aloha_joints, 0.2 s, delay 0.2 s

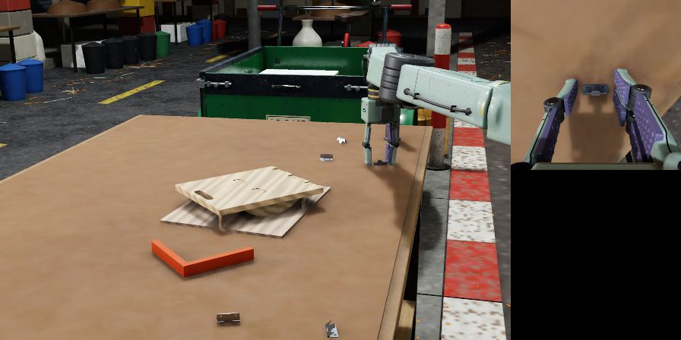R joints 41 94 97 42 82 88 -18, 555 -615 18, 0 0 -100, -90 -44 0, 45. Torso joints 590. Base. Camera 382 1092 483, 27 -92 -28, -96 -27 -2
[0.719, 1.643, 1.698, 0.726, 1.424, 1.543, -0.318, 0.37, 0.590, 0.000, 0.000, 0.000]

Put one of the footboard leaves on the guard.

[0.721, 1.648, 1.698, 0.722, 1.424, 1.548, -0.317, 0.37, 0.590, 0.000, 0.000, 0.000]
